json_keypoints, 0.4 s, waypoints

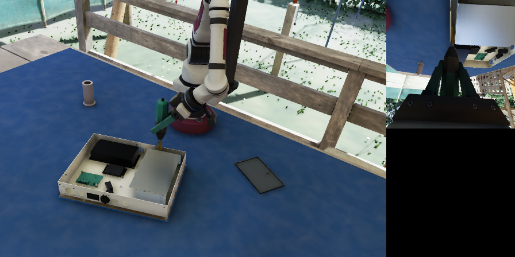R 268 36 143, 20 -63 -75, 95 30 0, 34. Camera 969 546 768, -71 -39 -58, -54 84 9
{"arm": {"points": [244.0, 112.0, 233.1, 242.3, 28.1, 143.3, 293.5, 44.5, 143.1]}}

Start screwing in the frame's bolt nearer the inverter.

{"arm": {"points": [244.2, 112.1, 231.5, 258.5, 33.2, 141.6, 277.5, 39.2, 141.5]}}
